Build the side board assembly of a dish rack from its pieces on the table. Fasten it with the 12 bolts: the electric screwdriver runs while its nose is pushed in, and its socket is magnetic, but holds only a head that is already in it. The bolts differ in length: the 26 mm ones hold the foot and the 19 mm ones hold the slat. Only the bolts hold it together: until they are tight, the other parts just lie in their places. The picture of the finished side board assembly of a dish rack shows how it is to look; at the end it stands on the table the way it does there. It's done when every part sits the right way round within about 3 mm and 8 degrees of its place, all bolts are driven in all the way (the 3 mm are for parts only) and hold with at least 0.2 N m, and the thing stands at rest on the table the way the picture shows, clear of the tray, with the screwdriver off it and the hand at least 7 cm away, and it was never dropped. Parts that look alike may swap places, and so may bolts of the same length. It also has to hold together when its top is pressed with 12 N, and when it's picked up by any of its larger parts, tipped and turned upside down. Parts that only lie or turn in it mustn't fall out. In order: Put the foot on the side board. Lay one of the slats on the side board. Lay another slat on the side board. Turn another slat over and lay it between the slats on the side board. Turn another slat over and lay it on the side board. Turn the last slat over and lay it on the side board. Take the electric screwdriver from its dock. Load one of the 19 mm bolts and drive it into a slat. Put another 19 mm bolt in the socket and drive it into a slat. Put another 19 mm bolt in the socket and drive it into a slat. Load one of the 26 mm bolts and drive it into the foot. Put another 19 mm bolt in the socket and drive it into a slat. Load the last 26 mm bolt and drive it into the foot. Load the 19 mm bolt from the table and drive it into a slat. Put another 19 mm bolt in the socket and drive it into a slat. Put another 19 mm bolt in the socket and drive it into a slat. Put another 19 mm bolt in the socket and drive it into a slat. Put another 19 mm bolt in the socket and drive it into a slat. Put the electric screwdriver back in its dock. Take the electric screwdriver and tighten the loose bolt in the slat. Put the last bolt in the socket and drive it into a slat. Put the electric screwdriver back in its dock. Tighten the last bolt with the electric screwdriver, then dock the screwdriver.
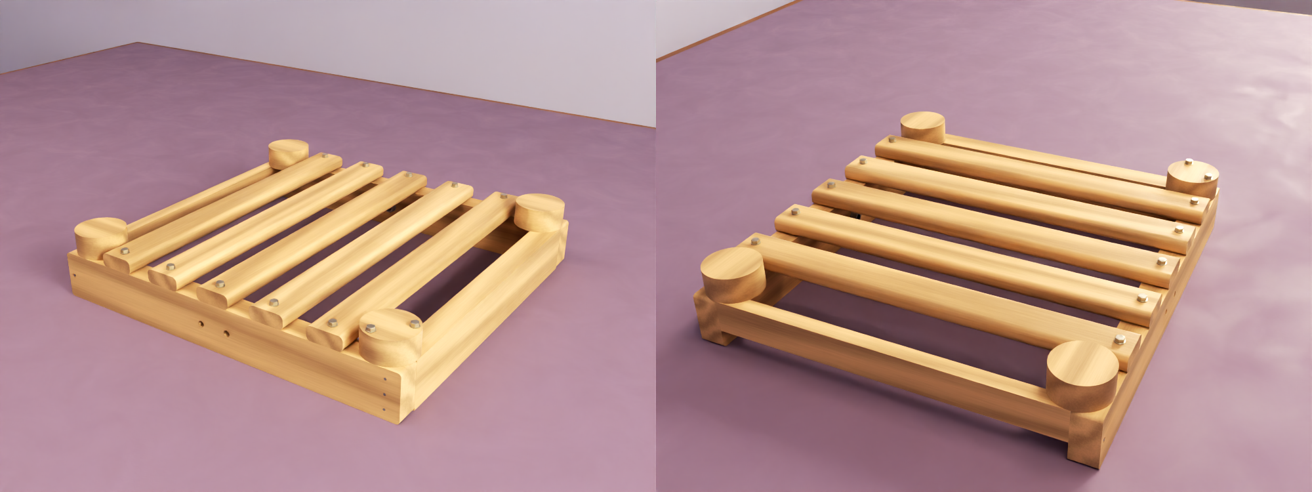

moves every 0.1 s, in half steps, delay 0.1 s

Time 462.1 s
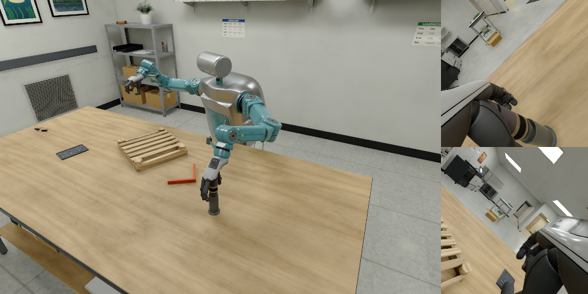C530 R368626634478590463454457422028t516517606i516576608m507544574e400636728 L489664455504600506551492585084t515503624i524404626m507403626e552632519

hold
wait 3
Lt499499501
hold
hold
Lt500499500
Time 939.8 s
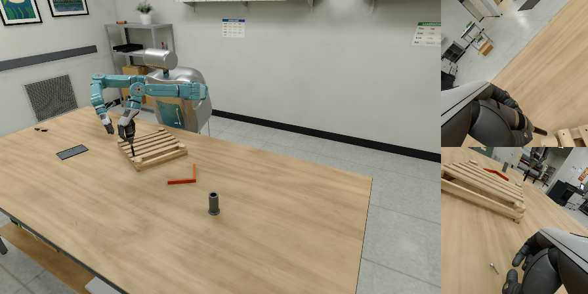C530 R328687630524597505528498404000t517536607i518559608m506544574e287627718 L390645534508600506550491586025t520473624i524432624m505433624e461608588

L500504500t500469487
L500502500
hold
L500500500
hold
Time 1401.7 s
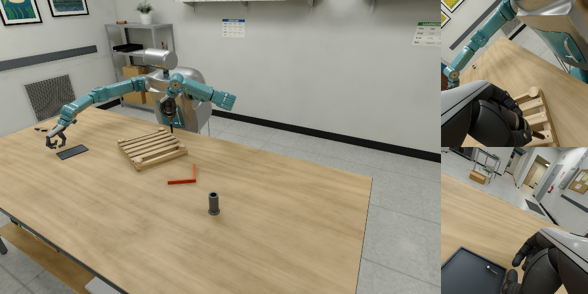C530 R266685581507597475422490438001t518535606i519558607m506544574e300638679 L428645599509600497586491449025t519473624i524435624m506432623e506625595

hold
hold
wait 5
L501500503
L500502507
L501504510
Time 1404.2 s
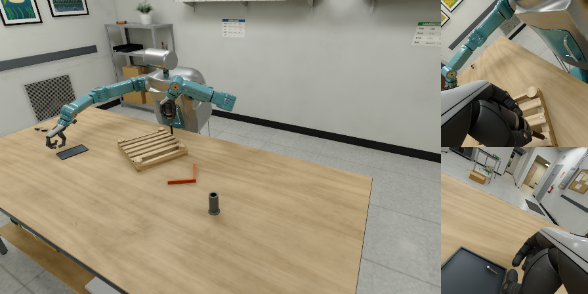C530 R266685581507597475422490438001t518535606i519558607m506544574e300638679 L427648601509600497586491449025t519473624i524435624m506432623e506626595

hold
L500496500500498500500
L503492499500496500500
hold
L502494501499498502500
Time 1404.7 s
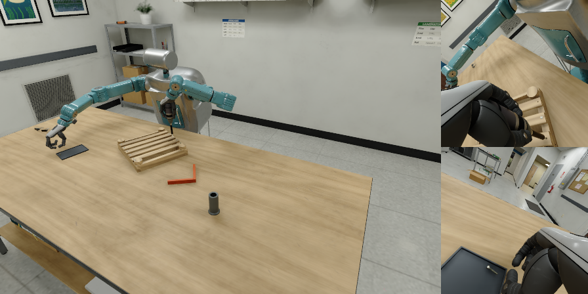C530 R266685581507597475422490438001t518535606i519558607m506544574e300638679 L427648601509600497586491451025t519473624i524435624m506432623e506626595

L499498502
L497502501
hold
L500502500
L500502500
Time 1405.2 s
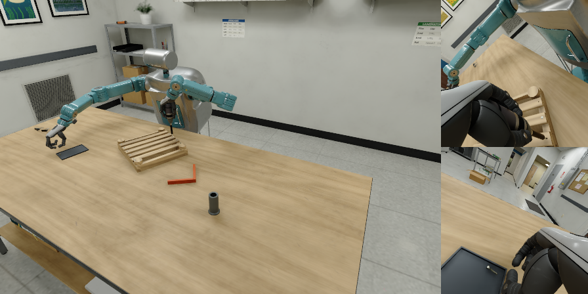C530 R266685581507597475422490438001t518535606i519558607m506544574e300638679 L427648601508600497587491451025t519473624i524435624m506432623e507626596

L500504500
hold
Lm500515494
hold
hold
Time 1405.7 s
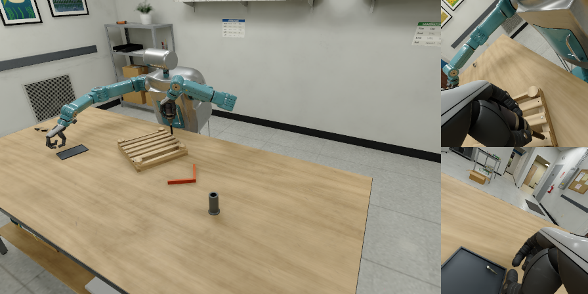C530 R266685581507597475422490438001t518535606i519558607m506544574e300638679 L427648601508600496587491451025t519473624i524435624m506432623e507626596

hold
R500500500
hold
hold
hold
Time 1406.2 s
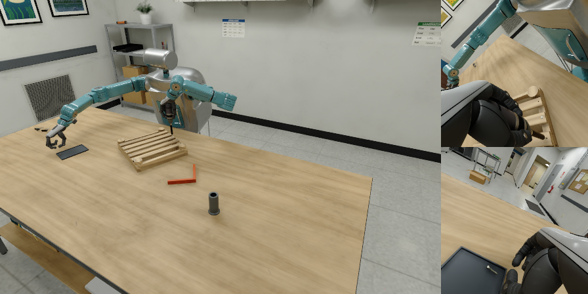C530 R266685581507597475422490438001t518535606i519558607m506544574e300638679 L427648601508600496587491451025t519473624i524435624m506432623e507626596

L501496498501506498500
L504492498500510500500
L503490499500508500500
hold
L499498502
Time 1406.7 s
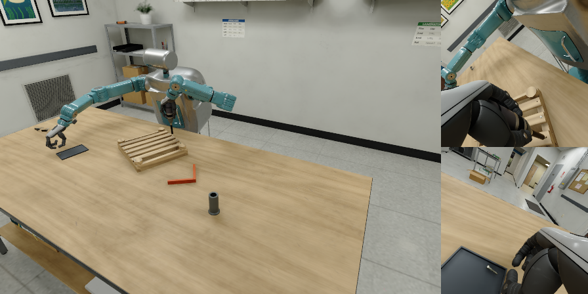C530 R266685581507597475422490438001t518535606i519558607m506544574e300638679 L428647600509600496584491447025t519473624i524435624m506432623e506626595

L497502501
L497502501
L497502501
L499504502
hold
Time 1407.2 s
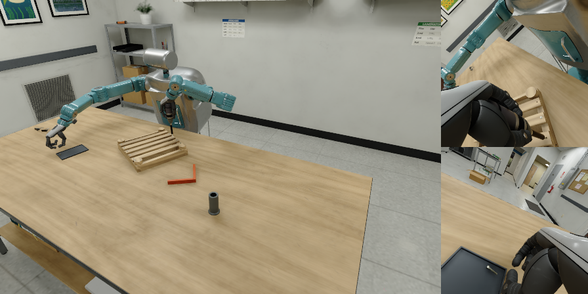C530 R266685581507597475422490438001t518535606i519558607m506544574e300638679 L427648601509600496584491447025t519473624i524435624m506432623e506626595

L500500500
hold
hold
hold
hold
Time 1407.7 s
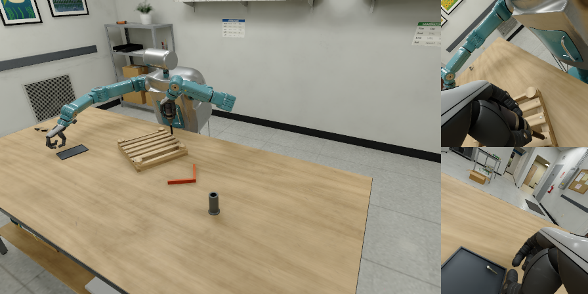C530 R266685581507597475422490438001t518535606i519558607m506544574e300638679 L427648601509600496584491447025t519473624i524435624m506432623e506626595

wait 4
L500496500
L501490498
L499486497
L501486496
L500488493501500503500
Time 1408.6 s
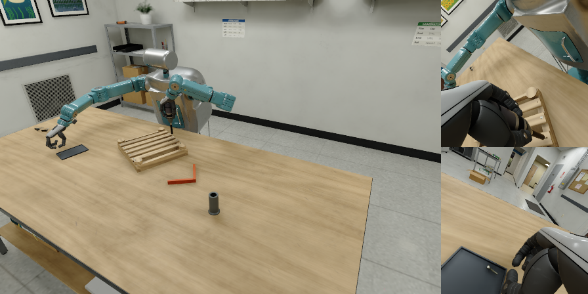C530 R266685581507597475422490438001t518535606i519558607m506544574e300638679 L427647600509600496584491447025t519473624i524435624m506432623e505626595

hold
L499494497
L500496500
hold
hold
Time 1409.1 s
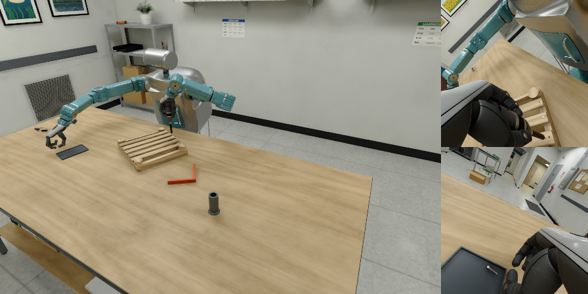C530 R266685581507597475422490438001t518535606i519558607m506544574e300638679 L427645599508600497584492447025t519473624i524435624m506432623e505625595

hold
hold
Lt502468487
hold
Lt501468487
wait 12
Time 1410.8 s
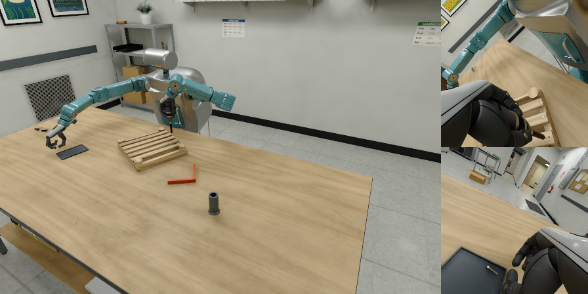C530 R266685581507597475422490438001t518535606i519558607m506544574e300638679 L427645599508600497584492447025t519473624i524435624m506432623e505625595

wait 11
Lt500468487
hold
hold
hold
hold
hold
hold
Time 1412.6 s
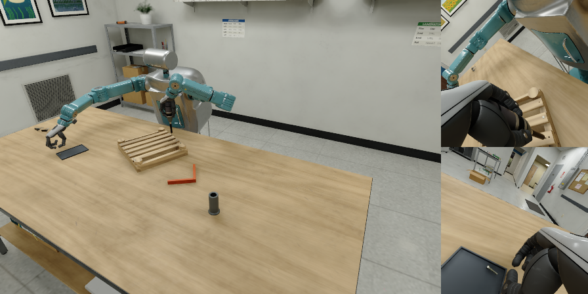C530 R266685581507597475422490438001t518535606i519558607m506544574e300638679 L427645599508600497584492447025t519473624i524435624m506432623e505625595

hold
L502500501
L505502508
L505504510
L504506505
L502506501
L500506500
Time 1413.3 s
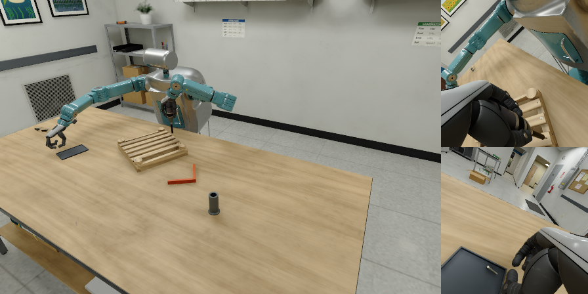C530 R266685581507597475422490438001t518535606i519558607m506544574e300638679 L428647601508600497584492447025t519473624i524435624m506432623e507626595

L497504501
L497504501
L497504501
L500502500
L500502500
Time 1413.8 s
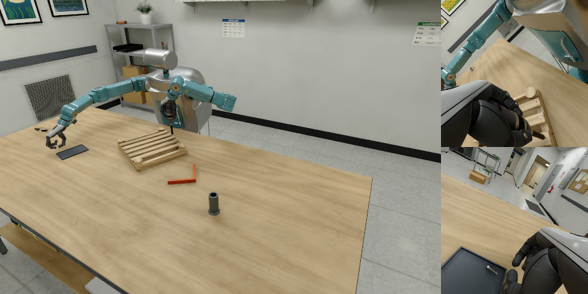C530 R266685581507597475422490438001t518535606i519558607m506544574e300638679 L428648601508600497584492447025t519473624i524435624m506432623e507626595

L500500500
hold
hold
hold
hold
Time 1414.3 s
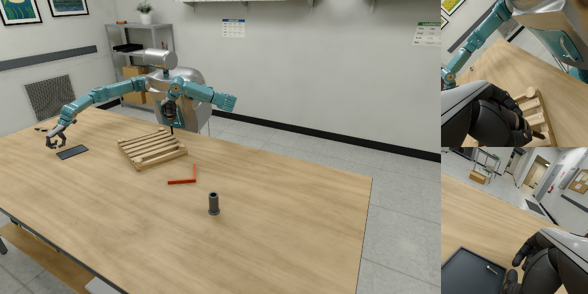C530 R266685581507597475422490438001t518535606i519558607m506544574e300638679 L428649601508600497584492447025t519473624i524435624m506432623e507627595

hold
hold
hold
L500500500
L501506498
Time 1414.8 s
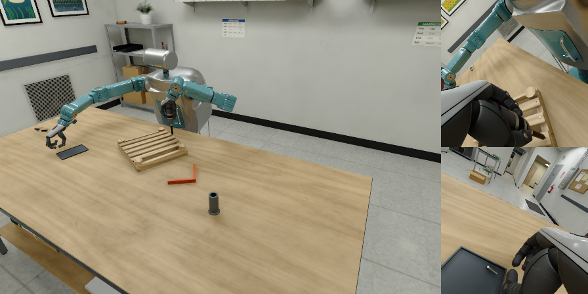C530 R266685581507597475422490438001t518535606i519558607m506544574e300638679 L428649601508600497584492447025t519473624i524435624m506432623e507627595

L503508499t499469487
L505506503
L502502504498500499500
L496502502
L496500499t501469487
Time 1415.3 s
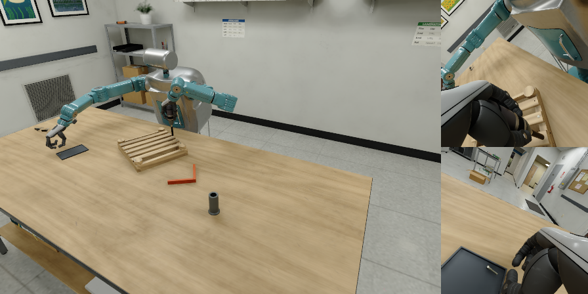C530 R266685581507597475422490438001t518535606i519558607m506544574e300638679 L428650601508600496584491447025t518473624i524435624m506432623e508627596

L501500496
L504500498
L502500504
L498500503
L497500498
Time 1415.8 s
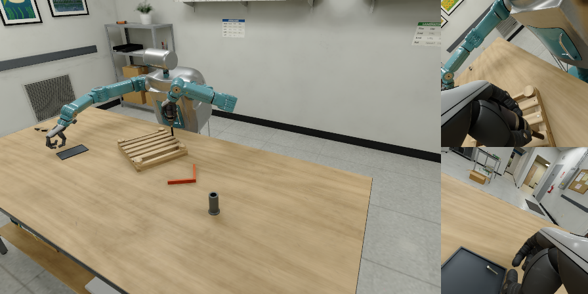C530 R266685581507597475422490438001t518535606i519558607m506544574e300638679 L428651601508600496584491447025t519473624i524435624m506432623e508628596

L499500497
L503502499
hold
L500504500
L500508500
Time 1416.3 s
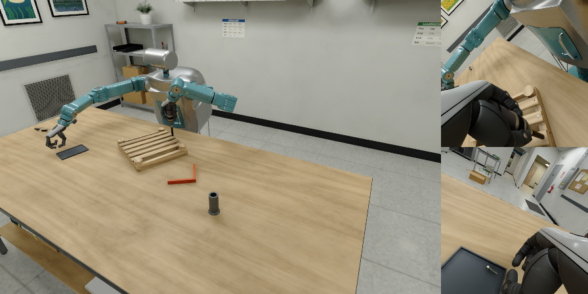C530 R266685581507596475422490438001t518535606i519558607m506544574e300638679 L428651601508600496584491447025t519473624i524435624m506432623e508628596

L500510500
L500510500
L500510500
L501512498
hold
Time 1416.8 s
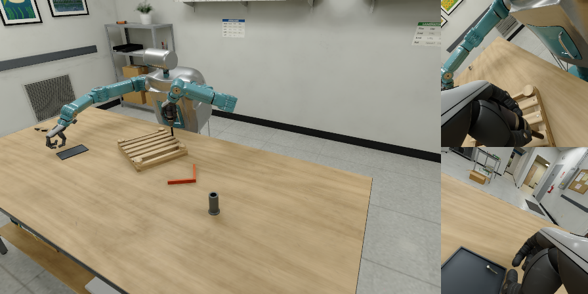C530 R266685581507596475422490438001t518535606i519558607m506544574e300638679 L428652601508600496584491447025t519473624i524435624m506432623e508628596

L501510498
hold
hold
hold
hold
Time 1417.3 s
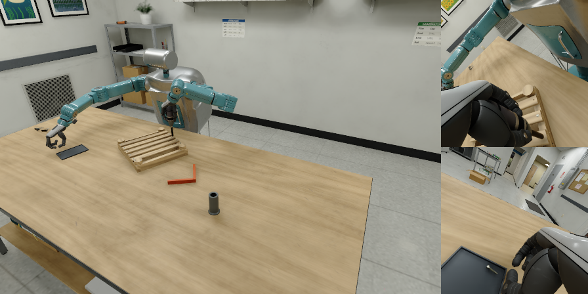C530 R266685581507596475422490438001t518535606i519558607m506544574e300638679 L428652601508600496584491447024t519473624i524435624m506432623e508628596

hold
hold
hold
hold
L500510500
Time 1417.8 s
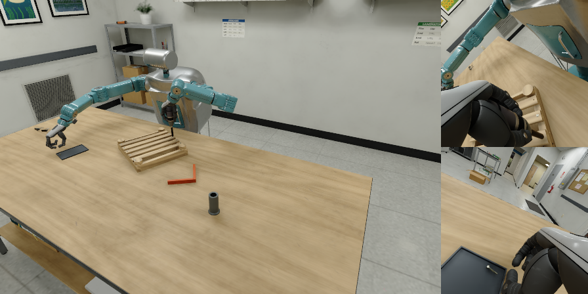C530 R266685581507596475422490438001t518535606i519558607m506544574e300638679 L428653601508600496584491447024t519473624i524435624m506432623e508628596

hold
hold
L499510497
hold
hold
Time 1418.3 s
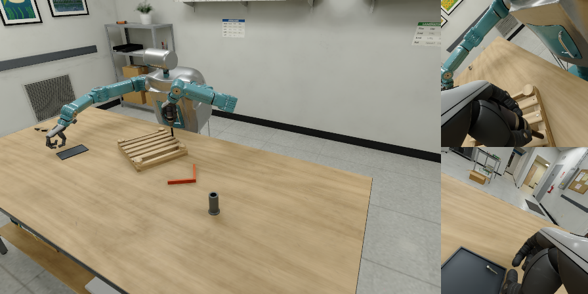C530 R266685581507596475422489438001t518535606i519558607m506544574e300638679 L428653601508600496584491447024t519473624i524435624m506432623e508628596

L500510500
hold
hold
hold
hold
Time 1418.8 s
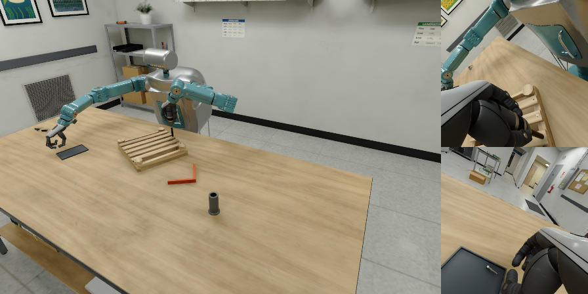C530 R266685581507596475422490438001t518535606i519558607m506544574e300638679 L428653601508600496584491447024t519473624i524435624m506432623e508628596

hold
hold
hold
L501510498
L499512497
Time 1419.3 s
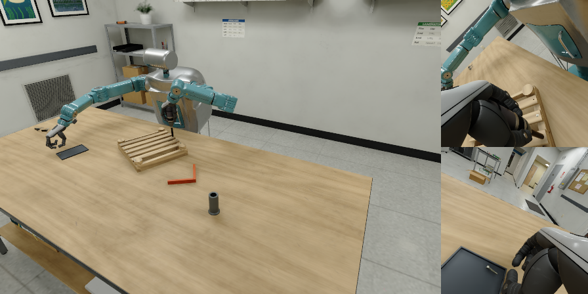C530 R266685581507596475422490438001t518535606i519558607m506544574e300638679 L428653601508600496584491447024t519473624i524435624m506432623e508628596

L499514497
L498516499
L501518498t499469487
L501520498
Lt500466485i498511497m500513496
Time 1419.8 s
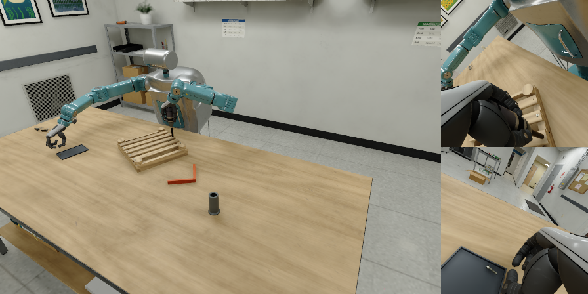C530 R266685581507596475422489438001t518535606i519558607m506544574e300638679 L428653601508600496584491447024t520473624i524435624m506432623e508628596

L501522498
hold
hold
L499522497
hold
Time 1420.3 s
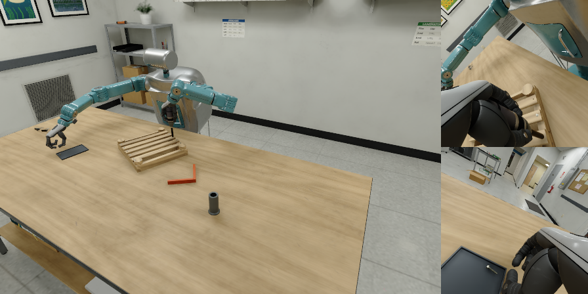C530 R266685581507596475422489438001t518535606i519558607m506544574e300638679 L428654601508600496584491447024t520473624i523434624m506432623e508629596

hold
hold
hold
L501522498
hold
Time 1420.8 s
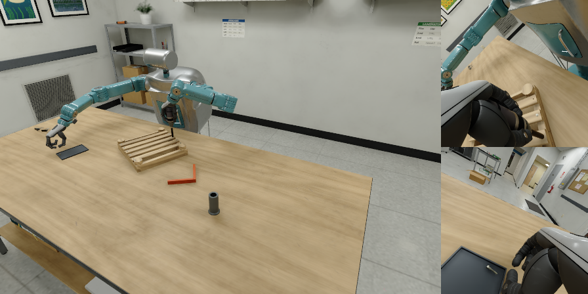C530 R266685581507596475422489438001t518535606i519558607m506544574e300638679 L428654601508600496584491447024t520473624i523434624m506432623e508629596

hold
hold
hold
hold
hold
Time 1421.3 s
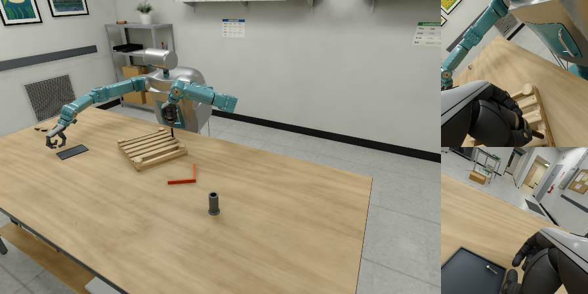C530 R266685581507596475422489438001t518535606i519558607m506544574e300638679 L428654601508600496584491447024t520473624i523434624m506432623e508629596

hold
hold
L501522498
Lt497468486
Lt497483492i499511497m500513496
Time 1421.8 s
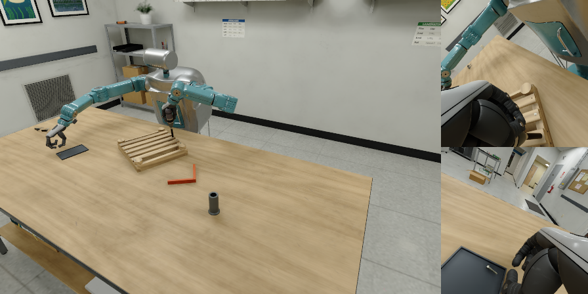C530 R266685581507597475422490438001t518535606i519558607m506544574e300639679 L428656601508600496584491447000t521449615i522441622m506442620e508629596

L499502502t499491497m500507499
L500500500t499493498m500504500
Lt499492497i499513496m500503500
hold
Lt499491496
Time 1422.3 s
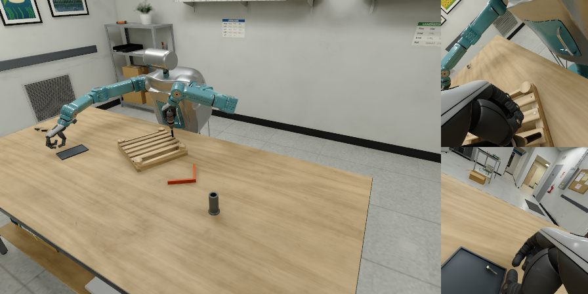C530 R266685581507596475422489438001t518535606i519558607m506544574e300638680 L428657600508600496584491447000t519447616i523441624m506450619e509630597

hold
Lt496520508i500498501m501489506
Lt496522508i500496501m501487506
hold
Lm500495501
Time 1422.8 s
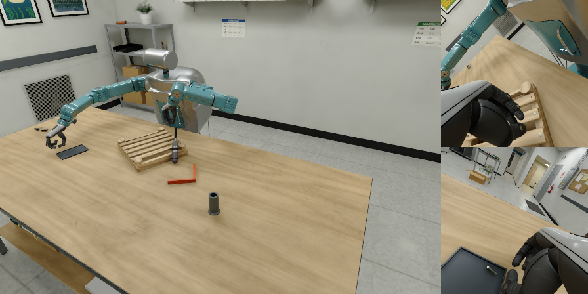C530 R266685581507596475422490438001t518535606i519558607m506544574e300638680 L428657601508600496584491447009t516463624i524439625m507440625e509630597

hold
hold
hold
hold
hold
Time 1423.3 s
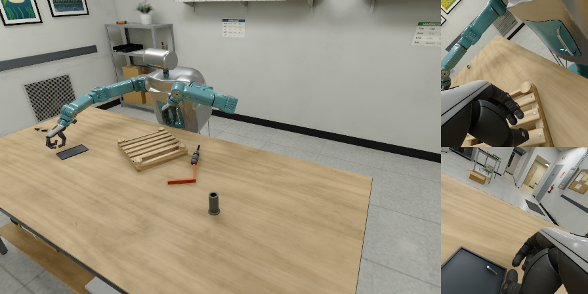C530 R266685581507597475422490438001t518535606i519558607m506544574e300638679 L428657600508600496584491447016t515469625i524438625m507437625e509630597

R500500500
hold
hold
hold
hold
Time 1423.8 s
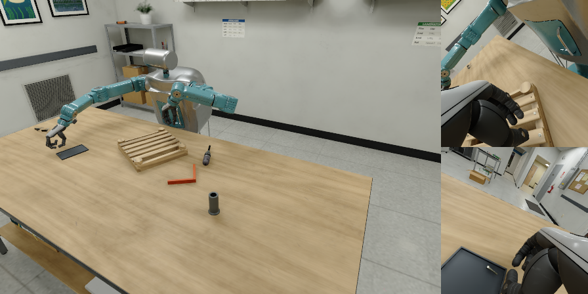C530 R266685581507597475422490438001t518535606i519558607m506544574e300638679 L428657600508600496584491447016t515469625i524438625m507437625e509630597

hold
hold
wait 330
L500494500t500506500i500494500m499494500
L500484500t500508500i500492500m500492500
L500474500t500505499i500495500m500496500
